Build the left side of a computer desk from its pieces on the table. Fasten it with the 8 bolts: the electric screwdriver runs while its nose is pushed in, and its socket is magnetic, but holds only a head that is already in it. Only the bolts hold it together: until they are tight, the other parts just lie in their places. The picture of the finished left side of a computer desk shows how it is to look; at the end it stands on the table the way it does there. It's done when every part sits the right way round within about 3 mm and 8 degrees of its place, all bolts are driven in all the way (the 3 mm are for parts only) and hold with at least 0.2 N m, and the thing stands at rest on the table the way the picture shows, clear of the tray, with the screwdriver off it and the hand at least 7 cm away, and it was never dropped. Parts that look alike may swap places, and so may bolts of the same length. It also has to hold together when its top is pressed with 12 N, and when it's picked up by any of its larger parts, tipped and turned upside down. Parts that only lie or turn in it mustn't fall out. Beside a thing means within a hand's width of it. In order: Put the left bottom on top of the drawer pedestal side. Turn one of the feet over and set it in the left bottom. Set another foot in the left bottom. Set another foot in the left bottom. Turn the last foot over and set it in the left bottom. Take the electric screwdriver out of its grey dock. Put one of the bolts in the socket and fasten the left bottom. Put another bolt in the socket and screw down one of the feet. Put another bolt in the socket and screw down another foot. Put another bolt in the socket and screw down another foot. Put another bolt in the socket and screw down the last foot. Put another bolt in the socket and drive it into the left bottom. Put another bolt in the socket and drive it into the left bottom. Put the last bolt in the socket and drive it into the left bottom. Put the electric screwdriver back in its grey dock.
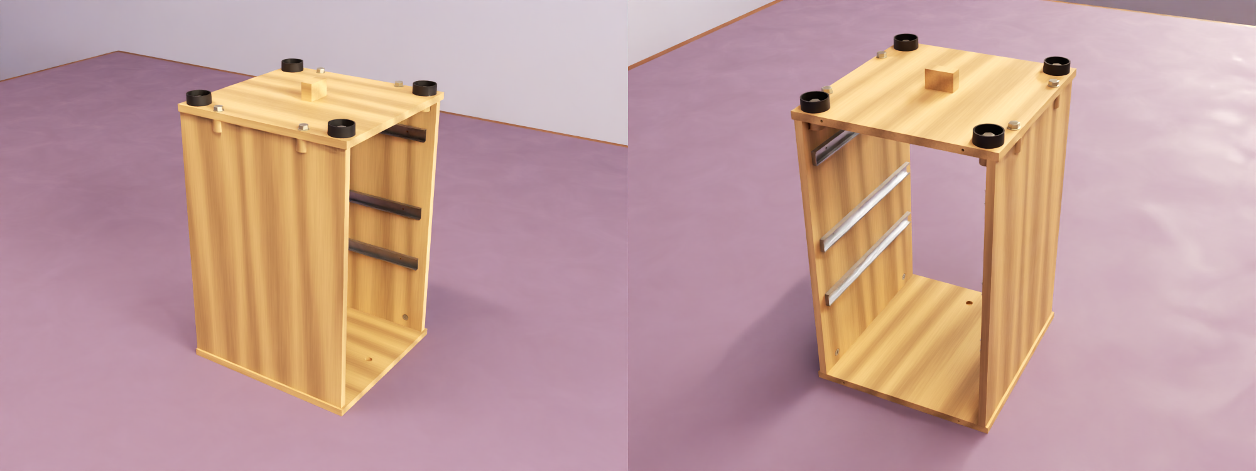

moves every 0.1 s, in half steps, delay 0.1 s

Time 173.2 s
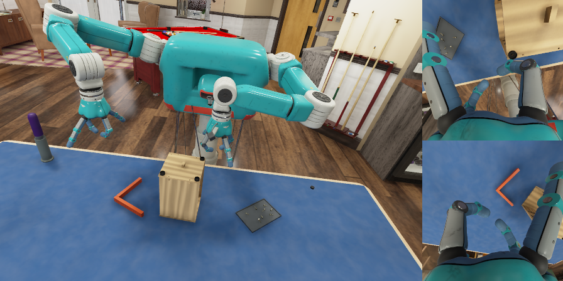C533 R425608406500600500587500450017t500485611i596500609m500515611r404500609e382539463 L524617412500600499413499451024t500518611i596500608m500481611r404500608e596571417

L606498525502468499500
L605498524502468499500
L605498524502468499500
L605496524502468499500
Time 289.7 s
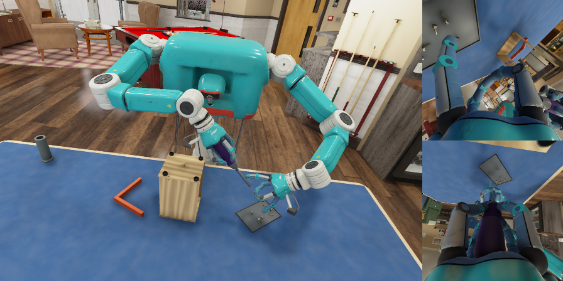C533 R527615399562577486560464571025t500480623i519500623m500519623r481500624e426581431 L556649394424564513473486405000t500505611i575500622m500495611r425500622e635600448

Ri469497480m503475485r528496484
Ri469497480m503475485r528496483
Ri469497480m503475485r528496484
Ri469497480m503475485r528496484
Ri469497480m503475485r528496484
Ri469497480m503475485r528496483
Ri469497480m503475485r528496483
Ri469497480m503475485r528496483
Ri469497480m503475485r528496484
Rt501520489i469497480m503475485r528496483
Rt501520489i469497480m503475485r528496483
Rt501520489i469497480m503475485r528496483
Rt501520489i469496480m503475485r528496483
Rt501520489i469496480m503475485r528496483
Rt501520489i469496480m503475485r528496483
Rt501520489i469496480m503475485r528496483
Rt501520489i469496480m503475485r528496483
Rt501520489i469496480m503475485r528496483
Rt501520489i469496480m503475485r528496483
Rt501520489i469496480m503475485r528496483
Rt501520489i469496480m503475485r528496483
Rt501520489i469496480m503475485r528496483
Rt501520489i469496480m503475485r528496483
Rt501520489i469496480m503475485r528496483
Rt501520489i469496480m503475485r528496483
Rt501520489i469496480m503475485r528496483
Rt501520489i469496480m503475485r528496483
Rt501520489i469496480m503475485r528496483
Rt501520489i469496480m503475485r528496483
Rt501520489i469496480m503475485r528496483
Rt501520489i469496480m503475485r528496483
Rt501520489i469496480m503475485r528496483
Rt501520489i469496480m503475485r528496483
Rt501520489i469496480m503475485r528496483
Rt501520489i469496480m503475485r528496483
Rt501520489i469496480m503475485r528496483
Rt501520489i469496480m503475485r528496483
Rt501520489i469496480m503475485r528496483
Rt501520489i469496480m503475485r528496483
Rt501520489i469496480m503475485r528496483
Rt501520489i469496480m503475485r528496483
Rt501520489i469496480m503475485r528496483
Rt501520489i469496480m503475485r528496483
Rt501520489i469496480m503475485r528496483
Rt501520489i469496480m503475485r528496483
Rt501520489i469496480m503475485r528496483
Rt501520489i469496480m503475485r528496483
Rt501520489i469496480m503475485r528496483
Rt501520489i469496480m503475485r528496483
Rt501520489i469496480m503475485r528496483
Rt501520489i469496480m503475485r528496483
Rt501520489i469496480m503475485r528496483
Rt501520489i469496480m503475485r528496483
Rt501520489i469496480m503475485r528496483
Rt501520489i469496480m503475485r528496483
Rt501520489i469496480m503475485r528496483
Rt501520489i469496480m503475485r528496483
Rt501520489i469496480m503475485r528496483
Rt501520489i469496480m503475484r528496483
Rt501520489i469496480m503475484r528496483
Rt501520489i469496480m503475484r528496483
Rt501520489i469496480m503475485r528496483
Rt501520489i469496480m503475485r528496483
Rt501520489i469496480m503475485r528496483
Rt501520489i469496480m503475485r528496483
Rt501520489i469496480m503475485r528496483
Rt501520489i469496480m503475485r528496483
Rt501520489i469496480m503475485r528496483
Rt501520489i469496480m503475485r528496483
Rt501520489i469496480m503475485r528496483
Rt501520489i469496480m503475485r528496483
Rt501520489i469496480m503475485r528496483
Rt501520489i469496480m503475485r528496483
Rt501520489i469496480m503475485r528496483
Rt501520489i469496480m503475485r528496483
Rt501520489i469496480m503475485r528496483
Rt501520489i469496480m503475485r528496483
Rt501520489i469496480m503475485r528496483
Rt501520489i469496480m503475485r528496483
Ri469496480m503475485r528496483
Ri469496480m503475485r528496483
Ri469496480m503475485r528496483 L495488503
Ri469496480m503475485r528496483 L489478505
Ri469496480m503475485r528496483 L486474505
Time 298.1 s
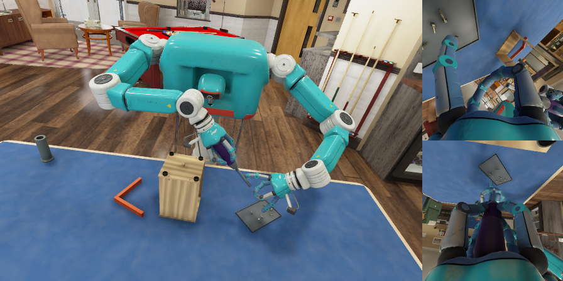C533 R527615399562577486560464571025t500480623i519500623m500519622r481500624e426581431 L555647395424564513473486405000t500505611i575500622m500495611r425500622e635600447

Ri469496480m503475485r528496483 L486476505
Ri469496480m503475485r528496483 L488482504
Ri469496480m503475485r528496483 L489484505
Ri469496480m503475485r528496483 L492486503
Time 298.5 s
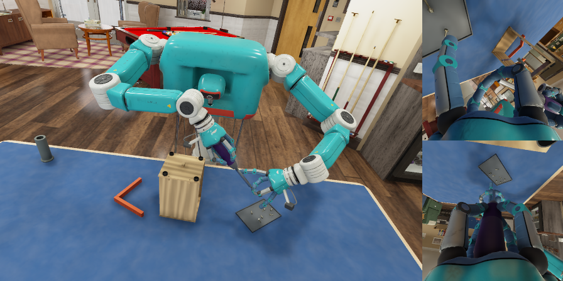C533 R527615399562577486560464571025t500480623i519500623m500519622r481500624e426581431 L552644395424564513473486405000t500505611i575500622m500495611r425500622e635599446

Ri469496480m503475485r528496483 L497488502
Ri469496480m503475485r528496483 L497492502
Rt501520489i469496480m503475485r528496483 Lm500505496
Ri469496480m503475485r528496483
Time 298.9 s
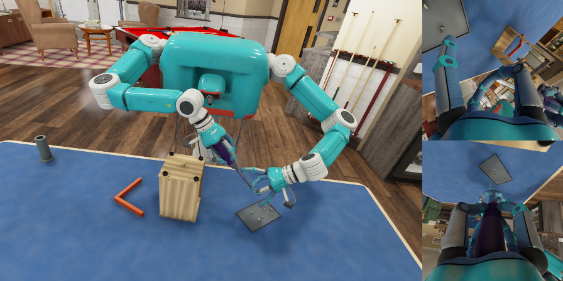C533 R527615399562577486560464571025t500480623i519500623m500519622r481500624e426581431 L551642395424564513473486405000t500505611i575500622m500495611r425500622e635598446

Rt501520490i469496480m503475485r528496483
Ri469496480m503475485r528496483
Rt501520489i469496480m503475485r528496483
Ri469496480m503475485r528496483
R501496502i469496480m503475485r528496483
Ri469496480m503475485r528496483
Ri469496480m504475485r528496483
Rt501520489i469496480m504475485r528496483
Rt501520489i469496480m504475485r528496483 Lm500506496
Ri469496480m504475485r528496483
Ri469496480m504475485r528496483
Ri469496480m504475485r528496483
R500494503i469496480m504475485r528496483
R498494504491490501500i469496480m504475485r528496483
R498494504475472503500i469496480m504475485r528496483
R498494504463460507500t501520489i469496480m504475485r528496483
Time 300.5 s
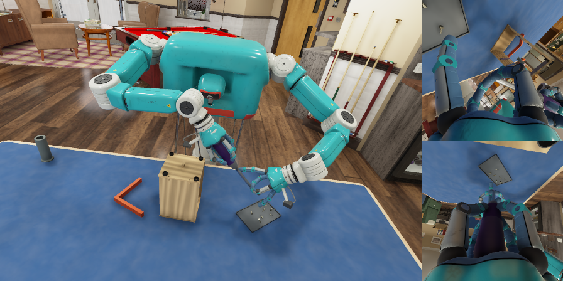C533 R527615400562577486558466574025t500480623i519500623m500519622r481500624e426581431 L551642395424564513473486405000t500505611i575500622m500494611r425500622e635598446

R500494503459456507500t501520489i469496480m504475485r528496483
R501494504469466505500i469496480m504475485r528496483
R500492503485484503500t501521488i469496480m504475485r528496483
R500492500509508499500t501521488i469496480m504475485r528496483
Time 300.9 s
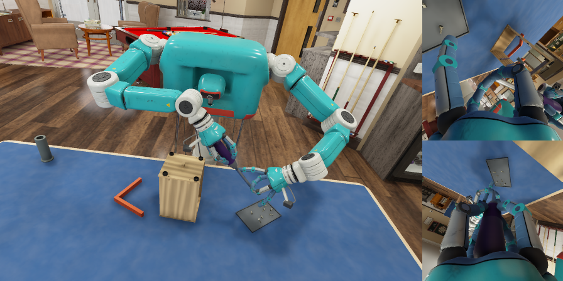C533 R527615400564575484534492594025t500480623i519500623m500519622r481500624e425579431 L551642395424564513473486405000t500505611i575500622m500494611r425500622e635598446

R500492500533536494500t501520489i469496480m504475485r528496483
R500494500549554493500t501520489i469496480m504475485r528496483
R500494500555562491500t501520489i469496480m504475485r528496483
R498494501555562491500t501520489i469496480m504475485r528496483
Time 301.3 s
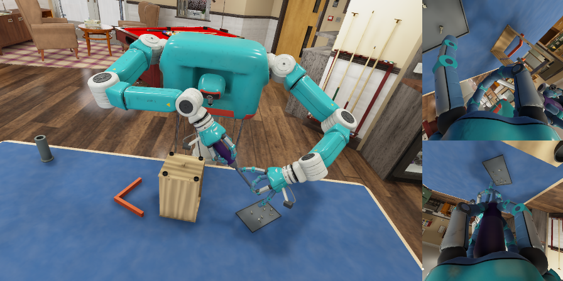C533 R527614399562577485558468575025t500480623i519500623m500519622r481500624e426581431 L551642395424564513473486405000t500505611i575500622m500494611r425500622e635598446

R496496501552560490500t501520489i469496480m504475485r528496483
R497496502541546493500t501520489i469496480m504475485r528496483
R498496504519522496500t501520489i469496480m504475485r528496483
R500494503491490501500t501520489i469496480m504475485r528496483
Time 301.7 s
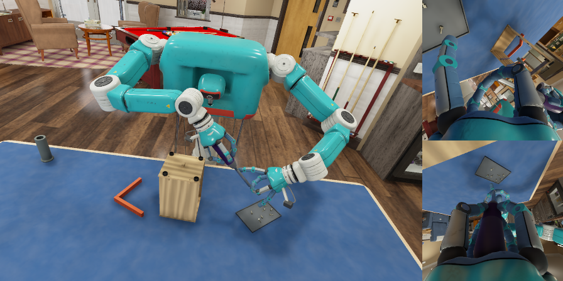C533 R527614399562578488576446536025t500480623i519500623m500519622r481500624e427583432 L551642395424564513473486405000t500505611i575500622m500494611r425500622e635598446

R500494503463460507500t501520489i469496480m504475485r528496483
R500494503445440509500t501520489i469496480m504475485r528496483 Lt500496497
R500494503441434510500t501520489i469496480m504475485r528496483
R500492503443434509500i469496480m504475485r528496483
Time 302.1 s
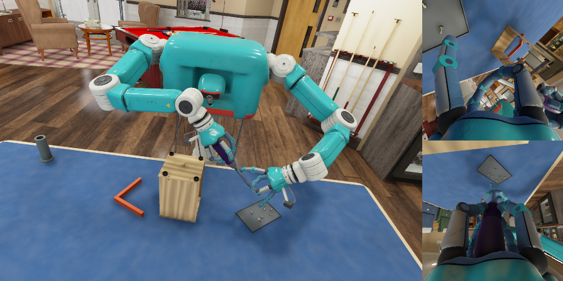C533 R527614399562577486565459563025t500480623i519500623m500519622r481500624e426582432 L551642395424564513473486405000t500505611i575500622m500494611r425500622e635598446

R500492503444436510500t501521488i469496480m504475485r528496483
R500494503457452508500t501521488i469496480m504475485r528496483
R500494503478478503500t501520489i469496480m504475485r528496483
R500496503509510499500t501520489i469496480m504475485r528496483
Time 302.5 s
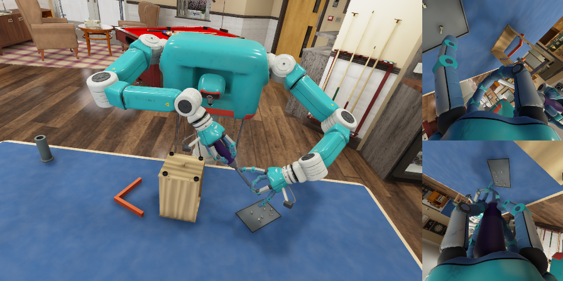C533 R527614399564576484531494595025t500481623i519500623m500519622r481500624e425580431 L551642395424564513473486405000t500505611i575500622m500494611r425500622e635598446

R498496501537542493500t501520489i469496480m504475485r528496483
R498494501555562491500t501521488i469496480m504475485r528496483
R500492503561570489500t501521488i469496480m504475485r528496483
R500492503561570489500t501520489i469496480m504475485r528496483
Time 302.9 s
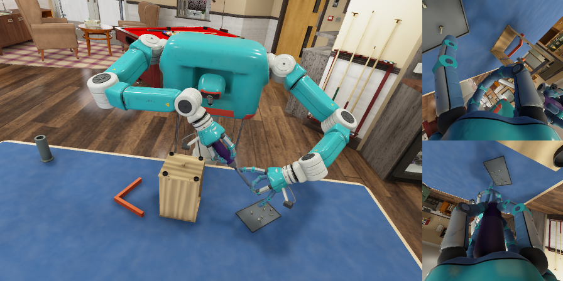C533 R526614399562577485557469576025t500481623i519500623m500519622r481500624e426582432 L551642395424564513473486405000t500505611i575500622m500494611r425500622e635598446

R500494503561570489500t501520489i469496480m504475485r528496483
R500496503549554493500t501520489i469496480m504475485r528496483
R500494503524526495500t501520489i469496480m504475485r528496483
R500494503496494501500t501520489i469496480m504475485r528496483
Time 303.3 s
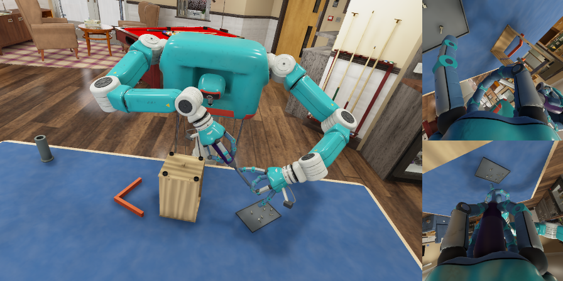C533 R526614400561578488577443528025t500480623i519500623m500519622r481500624e427584432 L551642395424564513473486405000t500505611i575500622m500494611r425500622e635598446

R500494503467464506500t501520489i469496480m504475485r528496483
R500494503454448508500t501520489i469496480m504475485r528496483
R500494503456448507500t501520489i469496480m504475485r528496483
R498494501469464505500t501520489i469496480m504475485r528496483
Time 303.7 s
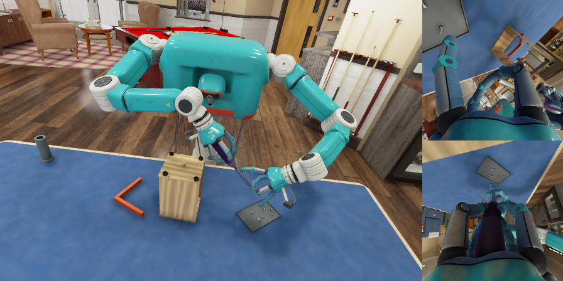C533 R526614400562577486568456560025t500480623i519500623m500519622r481500624e426583432 L551642395424564513473486405000t500505611i575500622m500494611r425500622e635598446

R498494501485484503500i469496480m504475485r528496483
Ri469496480m504475485r528496483
Ri469496480m504475485r528496483
Ri469496480m504475485r528496483
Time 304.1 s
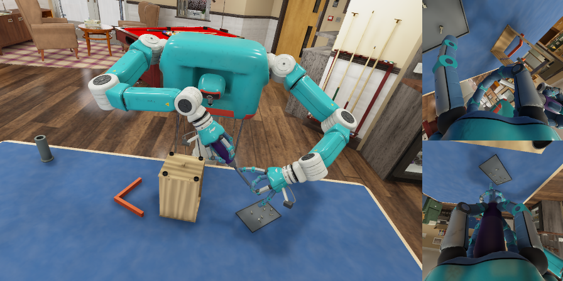C533 R526613399562577486561464571025t500480623i519500623m500519622r481500624e426582432 L551642395424564513473486405000t500505611i575500622m500494611r425500622e635598446

Rt501521488i469496480m504475485r528496483e509536509
Rt501521488i469496480m504475485r528496483
Rt501520489i469496480m504475485r528496483
Rt501520489i469496480m504475485r528496483
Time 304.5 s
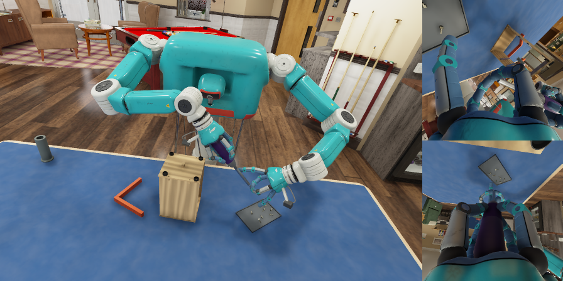C533 R526613400562577486561464571025t500480623i519500623m500519622r481500624e427587433 L551642395424564513473486405000t500505611i575500622m500494611r425500622e635598446

Rt501520489i469496480m504475485r528496483 Lt500497497i501500499m500505497r499500500
Ri469496480m504475485r528496483 Li503500498m500504497r497500499
Ri469496480m504475485r528496483 Lt500497498i504500498m500504498r496500498
Rt501521488i469496480m504475485r528496483 L501496502i505500498r495500498
Rt501521488i469496480m504475485r528496483 L503498500t500498498i505500498m500503498r495500498
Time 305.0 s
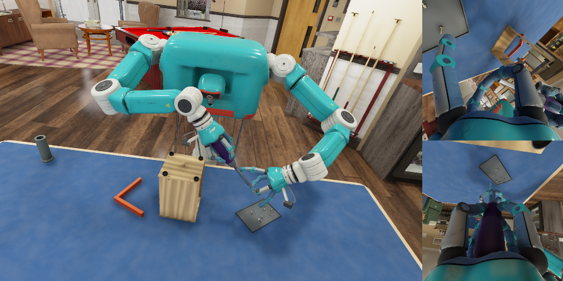C533 R526613400562577486561464571025t500480623i519500623m500519622r481500624e427587433 L551642395424564513473486405000t500505611i579500620m500494611r421500620e635598446

Rt501520489i469496480m504475485r528496483 L504500502i504500498r496500498
Rt501520489i469496480m504475485r528496483 L507504503i503500498r497500498
Rt501520489i469496480m504475485r528496483 L510506500i503500498
Ri469496480m504475485r528496483 L513512498r498500498
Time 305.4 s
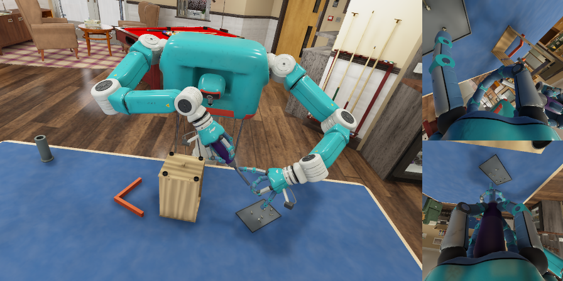C533 R526613400562577486561464571025t500480623i519500623m500519622r481500624e427587433 L553644395424564513473486405000t500506611i583500618m500495611r417500618e635599447

Rt501521488i469496480m504475485r528496483 L514514500i502500499r498500499
Rt501521488i469496480m504475485r528496483 L516514501r498500499
Rt501520489i469496480m504475485r528496483 L514510500i501500499
Rt501520489i469496480m504475485r528496483 L507504500
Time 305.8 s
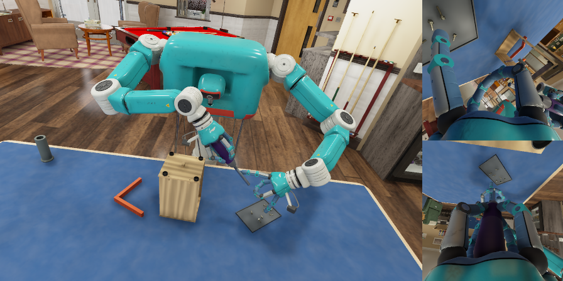C533 R526613400562577486561464571025t500481623i519500623m500519622r481500624e427587433 L556647395424564513473486405000t500506611i585500617m500495611r414500617e635600448

Rt501520489i469496480m504475485r528496483
Ri469496480m504475485r528496483
Rt501521488i469496480m504475485r528496483 Li501500500
Rt501521488i469496480m504475485r528496483
Rt501520489i469496480m504475485r528496483
Rt501520489i469496480m504475485r528496483
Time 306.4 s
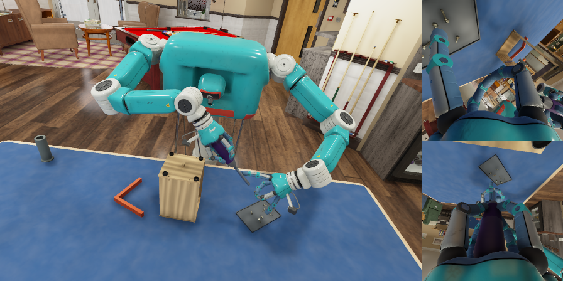C533 R526613400562577486561464571025t500481623i519500623m500519622r481500624e427587433 L556648395424564513473486405000t500506611i587500616m500495611r414500616e635600448

Rt501520489i469496480m504475485r528496483
Rt501521488i469496480m504475485r528496483 Li501500499
Rt501521488i469496480m504475485r528496483
Rt501520489i469496480m504475485r528496483
Rt501520489i469496480m504475485r528496483 Li499500500
Rt501520489i469496480m504475485r528496483
Rt501521488i469496480m504475485r528496483
Rt501521488i469496480m504475485r528496483
Rt501520489i469496480m504475485r528496483 Li501500500
Rt501520489i469496480m504475485r528496483
Rt501520489i469496480m504475485r528496483
Rt501521488i469496480m504475485r528496483
Rt501521488i469496480m504475485r528496483
Ri469496480m504475485r528496483
Rt501520489i469496480m504475485r528496483
Rt501520489i469496480m504475485r528496483
Ri469496480m504475485r528496483
Rt501521488i469496480m504475485r528496483
Rt501521488i469496480m504475485r528496483
Ri469496480m504475485r528496483
Rt501520489i469496480m504475485r528496483
Rt501520489i469496480m504475485r528496483
Ri469496480m504475485r528496483
Rt501521488i469496480m504475485r528496483
Rt501521488i469496480m504475485r528496483
Ri469496480m504475485r528496483
Rt501520489i469496480m504475485r528496483
Rt501520489i469496480m504475485r528496483
Ri469496480m504475485r528496483
Rt501521488i469496480m504475485r528496483
Rt501521488i469496480m504475485r528496483
Ri469496480m504475485r528496483
Rt501520489i469496480m504475485r528496483
Rt501520489i469496480m504475485r528496483
Ri469496480m504475485r528496483
Rt501521488i469496480m504475485r528496483
Rt501521488i469496480m504475485r528496483
Ri469496480m504475485r528496483
Rt501520489i469496480m504475486r528496483
Rt501520489i469496480m504475486r528496483
Ri469496480m504475485r528496483
Rt501521488i469496480m504475485r528496483
Rt501521488i469496480m504475485r528496483
Rt501521488i469496480m504475485r528496483
Ri469496480m504475485r528496483
Ri469496480m504475485r528496483
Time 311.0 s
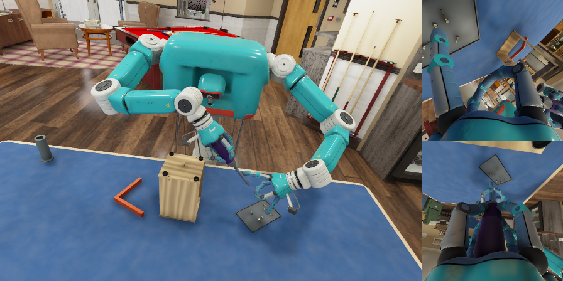C533 R526613400562577486561464571025t500481623i519500623m500519623r481500624e427587433 L556648395424564513473486405000t500506611i587500616m500495611r414500616e635600448

Ri469496480m504475485r528496483
Ri469496480m504475485r528496483
Ri469496480m504475485r528496483
Ri469496480m504475485r528496483
Ri469496480m504475485r528496483
Ri469496480m504475485r528496483
Ri469496480m504475485r528496483
Ri469496480m504475485r528496483
Ri469496480m504475485r528496483
Ri469496480m504475485r528496483
Ri469496480m504475485r528496483
Ri469496480m504475485r528496483
Ri469496480m504475485r528496483 Lt500498499
Ri469496480m504475485r528496483
Ri469496480m504475485r528496483
Ri469496480m504475485r528496483
Ri469496480m504475485r528496483
Ri469496480m504475485r528496483
Ri469496480m504475485r528496483
Ri469496480m504475485r528496483
Ri469496480m504475485r528496483 Lt500498498
Ri469496480m504475485r528496483
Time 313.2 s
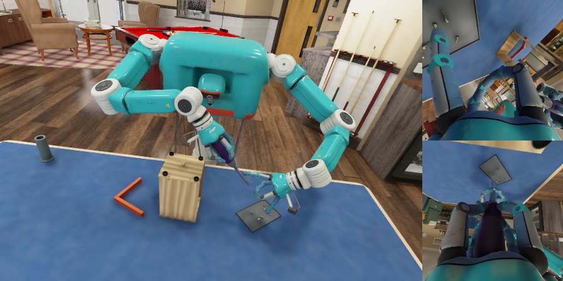C533 R526613400562577486561464571025t500481623i519500623m500519623r481500624e427587433 L556648395424564513473486405000t500505611i587500616m500494611r414500616e635600448

Ri469496480m504475485r528496483
Ri469496480m504475485r528496483 Lt500496497i499500501m500505496r501500500
Ri469496480m504475485r528496483 L500496503i497500502m500506496r503500502
Ri470496480m504475485r528496483 L495494503i496500502r505500503
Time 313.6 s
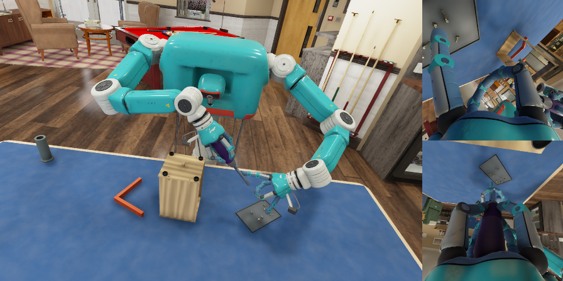C533 R526613400562577486561464571025t500481623i519500623m500519623r481500624e427587433 L556648395424564513473486405000t500505611i586500617m500495611r415500617e635600448

Ri470496480m504475485r528496483 L492492503i497500502r506500503
Ri469496480m504475485r528496483 L492490503i496500502r505500503
Ri469496480m504475485r528496483 L494490502i495500503r505500502
Ri470496480m504475485r528496483 L497492502i496500502r504500502
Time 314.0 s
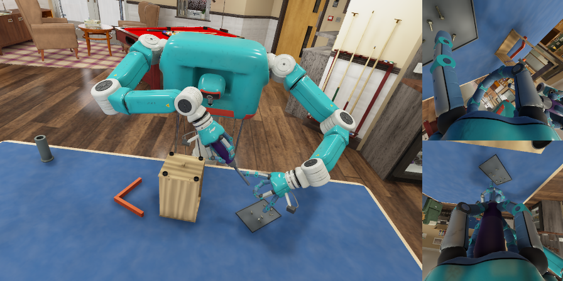C533 R526613400562577486561464571025t500481623i519500623m500519623r481500624e427587433 L554647395424564513473486405000t500505611i581500619m500495611r421500620e635600447

Ri470496480m504475485r528496483 Li497500502
Ri470496480m504475485r528496483 Li498500501
Ri470496480m504475485r528496483
Ri470496480m504475485r528496483
Ri470496480m504475485r528496483 Lr501500500
Ri470496480m504475485r528496483 Li499500500
Ri470496480m504475485r528496483
Ri470496480m504475485r528496483 Li499500500
Ri470496480m504475485r528496483 Li499500500
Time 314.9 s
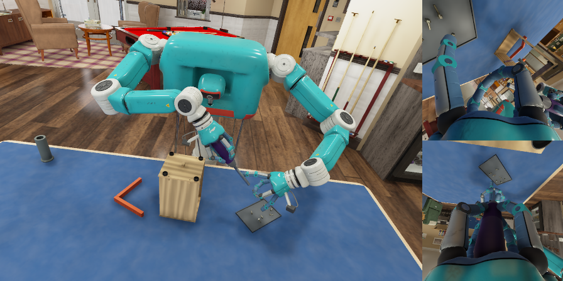C533 R526613400562577486561464571025t500481623i519500623m500519623r481500624e427587433 L554647395424564513473486405000t500505611i576500622m500495611r425500622e635600447

Ri470496480m504475485r528496483
Ri470496480m504475485r528496483 Lm500506495
Ri470496480m504475485r528496483
Ri470496480m504475485r528496483
Ri470496480m504475485r528496483
Ri470496480m504475485r528496483
Ri470496480m504475485r528496483
Ri470496480m504475485r528496483
Ri470496480m504475485r528496483
Ri470496480m504475485r528496483
Ri470496480m504475485r528496483
Ri470496480m504475485r528496483
Ri470496480m504475485r528496483
Ri470496480m504475485r528496483
Ri470496480m504475485r528496483
Ri470496480m504475485r528496483
Ri470496480m504475485r528496483
Ri470496480m504475485r528496483
Ri470496480m504475485r528496483
Ri470496480m504475485r528496483
Ri470496480m504475485r528496483
Ri470496480m504475485r528496483
Ri470496480m504475485r528496483 L497494502
Ri470496480m504475485r528496483 L493486505
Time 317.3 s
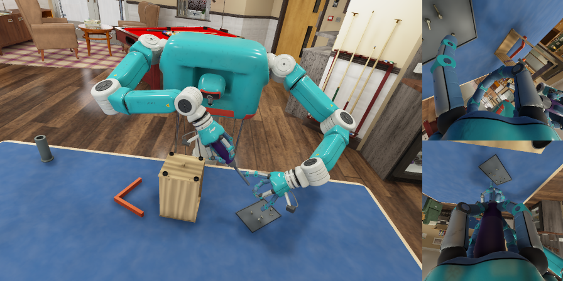C533 R526613400562577486561464571025t500481623i519500623m500519623r481500624e427587433 L554646395424564513473486405000t500505611i576500622m500495611r425500622e635600447

Ri470496480m504475485r528496483 L491478504
Ri470496480m504475485r528496483 L488476504
Ri470496480m504475485r528496483 L485478503
Ri470496480m504475485r528496483 L488484504
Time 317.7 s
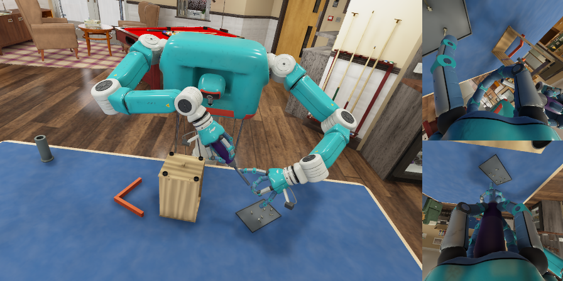C533 R526613400562577486561464571025t500481623i519500623m500519623r481500624e427587433 L551643395424564513473486405000t500505611i576500622m500495611r425500622e635598446

Ri470496480m504475485r528496483 L492486503
Ri470496480m504475485r528496483 L495488503
Ri470496480m504475485r528496483 L497490502
Ri470496480m504475485r528496483
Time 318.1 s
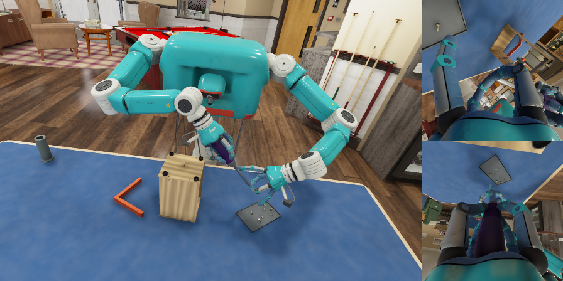C533 R526613400562577486561464571025t500481623i519500623m500519623r481500624e427587433 L550641396424564513473486405000t500505611i576500622m500495611r425500622e635597446

Rt501520489i470496481m504475485r528496483
Rt501520489i470496481m504475485r528496483
Rt501520488i470496480m504475485r528496483
Rt501521488i470496480m504475485r528496483
Rt501521488i470496480m504475485r528496483
Rt501520489i470496480m504475485r528496483
Rt501519489i470496480m504475485r528496483
Rt501520489i470496480m504475485r528496483
Rt501520489i470496481m504475485r528496483
Rt501520489i470496481m504475485r528496483
Rt501520489i470496481m504475485r528496483
Rt501520489i470496481m504475485r528496483
Rt501520489i470496481m504475485r528496483
Rt501520489i470496481m504475485r528496483
R502496503496496501500t501520489i470496481m504475485r528496483
R501496504482480503500t501520489i470496481m504475485r528496483
R501496504469464505500t501520489i470496481m504475485r528496483
